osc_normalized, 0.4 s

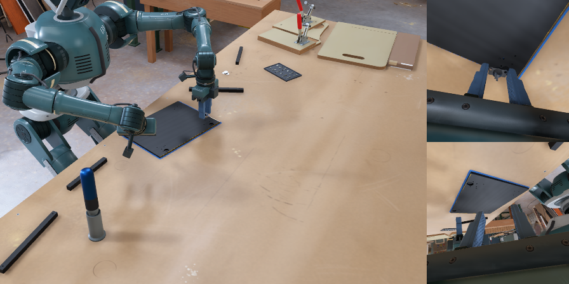R 454 -188 136, -36 62 -70, -86 -50 0, 44. L 511 121 63, 0 0 -100, 1 100 0, 32. Base. Camera 1249 -1188 991, -39 72 -58, 87 48 2

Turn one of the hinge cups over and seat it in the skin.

[0.000, 0.000, 0.000, 0.000, 0.000, 0.000, 0.21, 0.117, 0.100, -0.109, 0.004, 0.003, -0.277, 1.00, 0.000, 0.000, 0.000]
